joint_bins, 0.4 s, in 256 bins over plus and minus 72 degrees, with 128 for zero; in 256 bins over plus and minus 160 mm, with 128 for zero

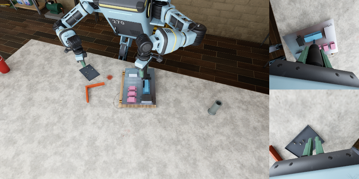R joints 80 45 -59 117 66 -102 120, 444 -216 42, 1 1 -100, -85 -53 -1, 11. L joints 121 53 -83 104 -87 98 -51, 505 278 185, 0 1 -100, 97 -23 -1, 37. Torso joints 372. Base. Camera 1094 458 857, -55 -23 -81, -34 94 -3

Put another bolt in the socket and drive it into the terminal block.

128 128 128 128 128 128 128 25 128 129 128 130 128 127 130 63 128 128 128 128
